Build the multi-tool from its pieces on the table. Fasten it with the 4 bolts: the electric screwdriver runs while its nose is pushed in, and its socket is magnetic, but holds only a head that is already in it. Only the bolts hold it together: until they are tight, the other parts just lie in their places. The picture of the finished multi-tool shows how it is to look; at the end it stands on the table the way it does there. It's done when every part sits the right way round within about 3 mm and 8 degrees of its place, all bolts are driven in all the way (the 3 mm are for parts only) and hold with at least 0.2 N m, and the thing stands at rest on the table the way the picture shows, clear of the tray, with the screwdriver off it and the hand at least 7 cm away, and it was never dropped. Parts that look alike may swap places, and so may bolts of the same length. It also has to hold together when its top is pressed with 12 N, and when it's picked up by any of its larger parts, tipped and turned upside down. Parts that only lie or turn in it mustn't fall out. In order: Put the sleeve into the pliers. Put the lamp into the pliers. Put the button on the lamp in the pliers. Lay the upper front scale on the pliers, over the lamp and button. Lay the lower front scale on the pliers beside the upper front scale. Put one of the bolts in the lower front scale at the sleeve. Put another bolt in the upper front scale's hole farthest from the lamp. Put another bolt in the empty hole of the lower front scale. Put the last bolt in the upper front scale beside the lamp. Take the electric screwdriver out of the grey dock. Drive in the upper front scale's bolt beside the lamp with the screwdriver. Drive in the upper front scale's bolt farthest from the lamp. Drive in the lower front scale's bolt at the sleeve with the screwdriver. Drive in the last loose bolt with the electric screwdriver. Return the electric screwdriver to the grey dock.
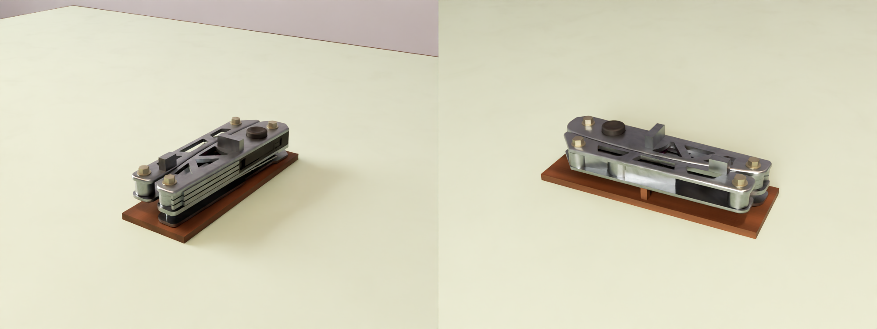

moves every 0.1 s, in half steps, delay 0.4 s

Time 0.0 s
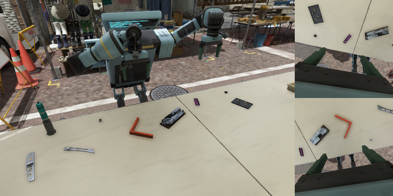C531 R482589447500600500405500468110e413567450 L588583497500600500405500468110e596537573

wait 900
R497502500
R484514500500504500500e477496500
R469528501500508500493e454492499 Le500500500
R453540501500512500500e433492500
R440550501500514500479e422492504
R433554500500516500500e412488511
R426568502503518500470
R425568504501518498500
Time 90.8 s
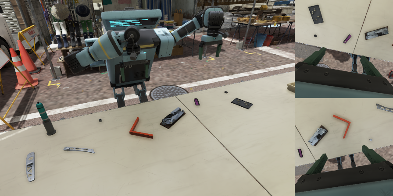C531 R478593447499600500404499472103e404567450 L588583497500600500405500468110e596537573

R426566502500518500469e419530517
R426570500502518501500 Le502494501
R426568500500518500483
R429568502500518500500
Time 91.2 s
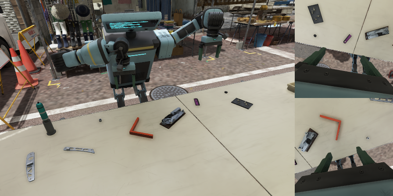C531 R463606448500600500401500485062e385569452 L589583497500600499405500468110e596538573

R431574503502518501500
R435568502500518500500
R438568501500516500500
R439570500500516500500
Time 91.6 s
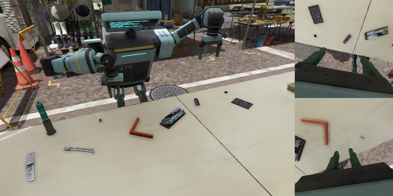C531 R446622448500600500400500498028e368576458 L588582497500600499405500468110e596537573

R443568501500514500500
R453560501499512502500
R464548500499508502500
R478536498500504500500
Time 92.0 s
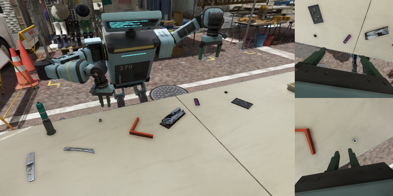C531 R432637448500600500401500511028e355583466 L588583497500600499405500468110e596537573

R488524498
R496512499500502500500
hold
R500500500
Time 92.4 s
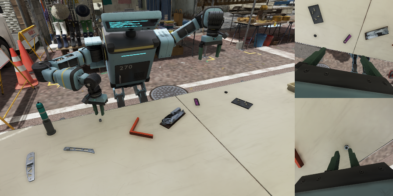C531 R422650448499600500402499519028e349587471 L588583497500600499405500468110e596537573

hold
hold
hold
hold
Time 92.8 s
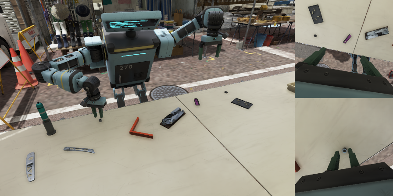C531 R421652448500600500402500520028e348587472 L588583497500600500405500468110e596537573

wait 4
R502502501500500500503
R501508506
R501516508500500500495
R501522508
R501524508
R501522506
R500520503
R500518500
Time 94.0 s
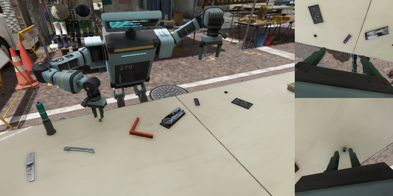C531 R422654449500600500402500520026e349588472 L588583497500600500405500468110e596537573

R500514500
R500508500
R498504499
hold
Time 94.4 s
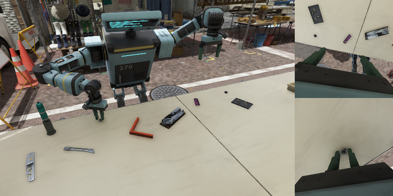C531 R422659450500600500402499520026e349590472 L588583497500600500405500468110e596537573

hold
R500500500500500500474
hold
hold
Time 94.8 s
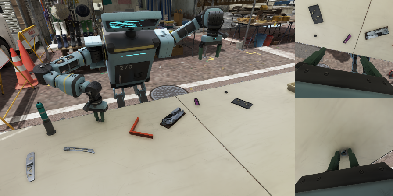C531 R422661450500600500402500520026e349590472 L588583497500600500405500468110e596537573

hold
hold
hold
hold
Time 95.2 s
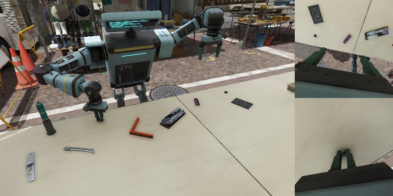C531 R422661450500600500402500520015e349590472 L588583497500600500405500468110e596537573

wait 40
R500498500
R500486500
R502470501
R502454501e497478500
R502446501
R500450500
R498456499
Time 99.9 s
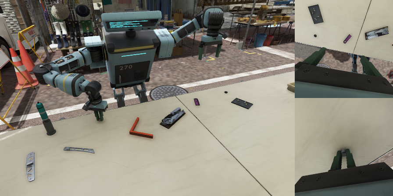C531 R422657450500600500402500520014e349589472 L588583497500600500405500468110e596537573

R500464497
R500476500
R500488500
hold
